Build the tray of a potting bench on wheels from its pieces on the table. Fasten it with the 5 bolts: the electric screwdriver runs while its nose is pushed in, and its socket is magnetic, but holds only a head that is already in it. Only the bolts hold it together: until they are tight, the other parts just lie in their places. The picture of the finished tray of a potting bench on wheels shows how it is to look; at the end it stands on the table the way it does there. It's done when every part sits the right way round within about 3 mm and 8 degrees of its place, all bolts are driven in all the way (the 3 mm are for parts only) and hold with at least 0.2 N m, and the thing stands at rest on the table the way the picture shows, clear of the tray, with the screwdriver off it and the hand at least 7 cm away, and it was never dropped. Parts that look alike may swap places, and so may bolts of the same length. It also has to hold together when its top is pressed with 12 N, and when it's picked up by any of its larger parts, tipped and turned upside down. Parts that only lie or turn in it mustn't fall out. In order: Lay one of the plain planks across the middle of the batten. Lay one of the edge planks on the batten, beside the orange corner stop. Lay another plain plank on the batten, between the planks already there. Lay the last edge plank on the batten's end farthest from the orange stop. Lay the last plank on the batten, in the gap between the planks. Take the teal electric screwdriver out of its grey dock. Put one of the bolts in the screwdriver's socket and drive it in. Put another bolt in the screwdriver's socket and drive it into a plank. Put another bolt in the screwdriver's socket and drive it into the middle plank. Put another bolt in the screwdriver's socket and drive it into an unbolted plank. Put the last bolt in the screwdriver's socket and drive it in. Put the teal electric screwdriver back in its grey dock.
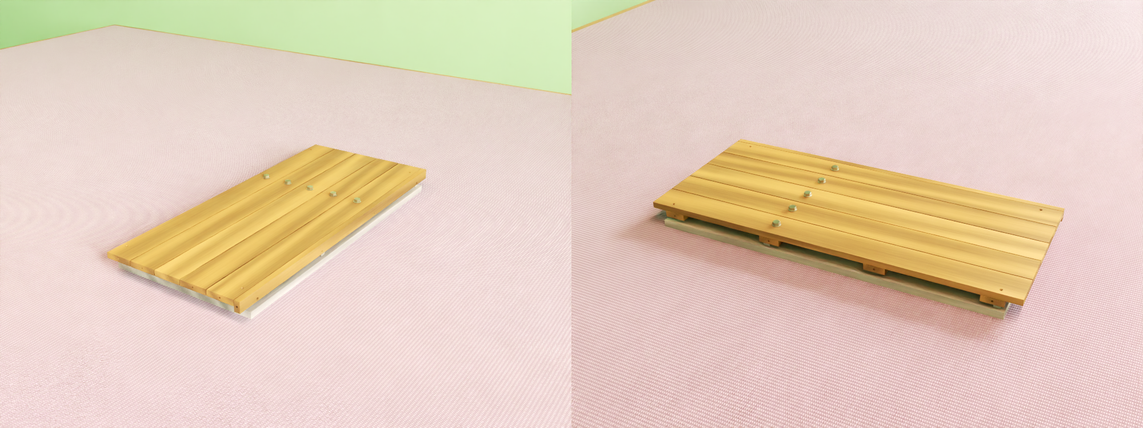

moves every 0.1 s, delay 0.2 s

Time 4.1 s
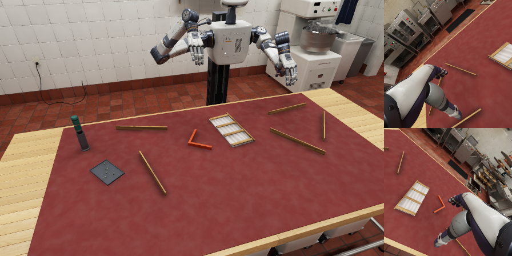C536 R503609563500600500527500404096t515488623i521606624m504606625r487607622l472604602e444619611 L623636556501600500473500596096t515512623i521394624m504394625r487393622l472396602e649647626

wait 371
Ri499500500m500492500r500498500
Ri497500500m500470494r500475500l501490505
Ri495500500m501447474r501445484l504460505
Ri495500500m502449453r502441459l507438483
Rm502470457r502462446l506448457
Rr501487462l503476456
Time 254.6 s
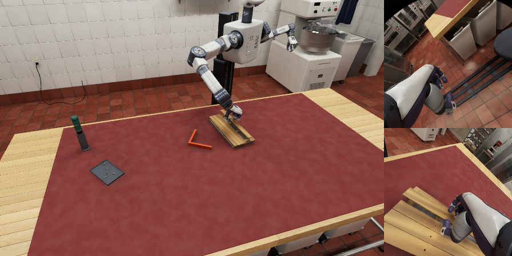C536 R554695537495600503591503541011t517529606i518564608m507545563r490543556l478542551e501615587 L730682817500600500481499598017t517476606i517430608m506457574r490460566l479461559e658645808

hold
R500500500
hold
hold
hold
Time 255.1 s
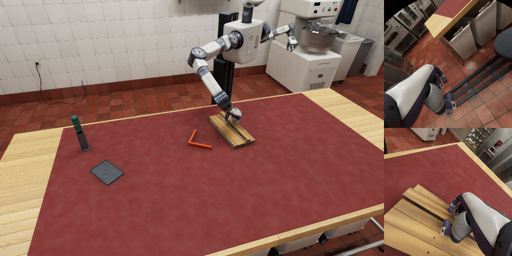C536 R554698538495600503591503541011t517529606i518564608m507545563r490543556l478542551e501616587 L730682817500600500481499598017t517476606i517430608m506457574r490460566l479461559e658645808

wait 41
R500501499
R501502498500499500500
R501503498
R501503499
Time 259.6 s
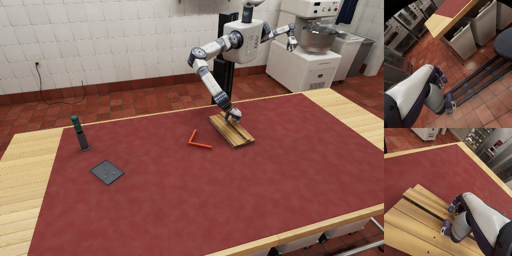C536 R554699537495600503591503541011t517529606i518564608m507545563r490543556l478542551e501616587 L730682817500600500481499598017t517476606i517430608m506457574r490460566l479461559e658645808

R499503499
R499503500i501493496
hold
hold
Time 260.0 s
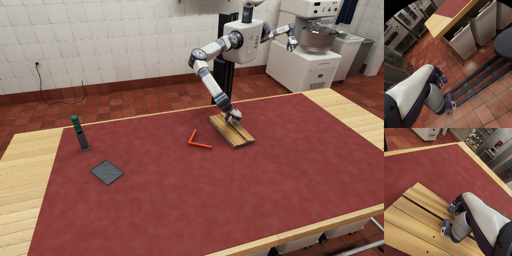C536 R554700537495600503591503542011t517529606i518564608m507545563r490543556l478542551e502618587 L730682817500600500481499598017t517476606i517430608m506457574r490460566l479461559e658645808

Rt500503499i501496499
Rt499500500i500500501
R500500500t500498500i500502500
Rt500495501i500505500
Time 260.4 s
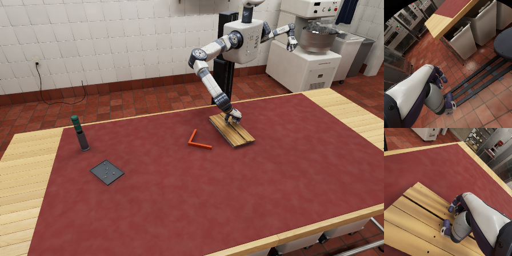C536 R554700537495600503591503542011t517529607i518564608m507545563r490543556l478542551e502618587 L730682817500600501481499598017t517476606i517430608m506457574r490460566l479461559e658645808

Rt500496500i499505500m500499503r500499503l501499502
Rm500499507l501497503
Rm500499508r500498506l500499503
Rm500500506r500499503l501498503
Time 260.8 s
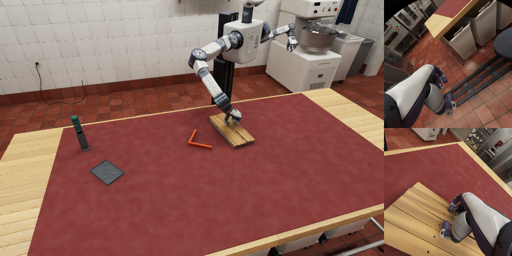C536 R554700537495600503591503542017t517525607i517569608m507544564r490542557l479542552e502618587 L730682817500600501481499598017t517476606i517430608m506457574r490460566l479461559e658645808

Rm500500505r500499506l500499505
hold
Rr500500502l500500502
Rr500500502l500500501
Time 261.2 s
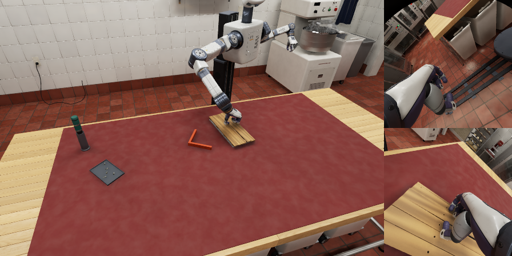C536 R554700537495600503591503542017t517524607i517569608m507543573r490541563l479539557e502618587 L730682817500600500481499598017t517476606i517430608m506457574r490460566l479461559e658645808

Rl500500501
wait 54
R499500500
R497500499
R496500498
R495500498
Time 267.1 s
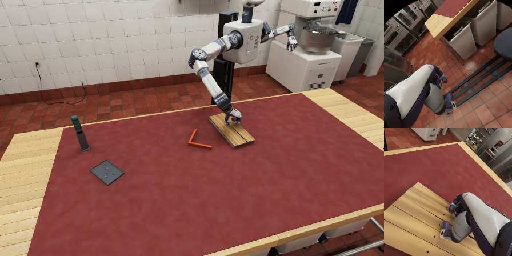C536 R554700537495600503591503542017t517524607i517569608m507543574r490541566l479539559e502618587 L730682817500600500481499598017t517476606i517430608m506457574r490460566l479461559e658645808

R496500499
R497500499
R498500499
R499500499
